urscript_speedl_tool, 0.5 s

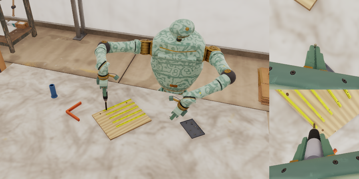R -192 1072 1344, 0 100 0, 3 0 -100, 31. L 240 1173 1215, -38 91 16, 56 9 82, 2. Base. Camera 1240, 0 61 79, 100 0 0

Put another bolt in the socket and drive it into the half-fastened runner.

speedl(in_tool([-0.001, 0.000, 0.003, 0.00, 0.00, 0.00]), a=5) # right
rq_move(207) # right
speedl(in_tool([0.172, -0.064, 0.094, 0.08, 0.69, -0.28]), a=5) # left
rq_move(254) # left
set_base([0.000, 0.000, 0.000])
